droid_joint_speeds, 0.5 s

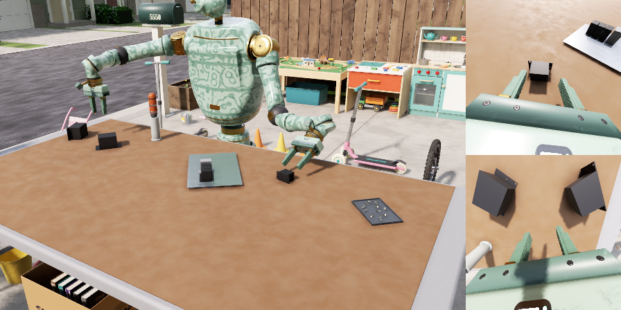R joints 83 57 -73 87 117 -112 -123, 540 -380 131, 0 0 -100, 13 -99 0, 50. L joints 29 18 61 77 83 -105 130, 495 578 47, 84 -21 -50, -32 -94 -13, 65. Torso joints 269. Base. Camera 1813 1189 662, -78 -51 -37, -54 84 -3

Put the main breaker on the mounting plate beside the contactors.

[0.00, 0.00, 0.00, 0.00, 0.00, 0.00, 0.00, 0.55, 0.01, 0.06, 0.02, -0.10, 0.04, -0.02, 0.17, 0.41, 0.000, 0.000, 0.000, 0.000]
